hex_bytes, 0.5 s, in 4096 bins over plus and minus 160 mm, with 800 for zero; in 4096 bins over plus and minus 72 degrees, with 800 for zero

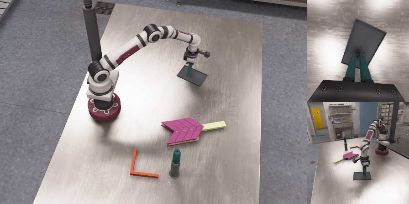R 220 1494 1332, 0 100 0, -25 0 -97, 10. Camera 1514, 1 80 60, 100 -1 0

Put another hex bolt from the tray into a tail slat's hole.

7FC7987ED7FC7F7800DF6
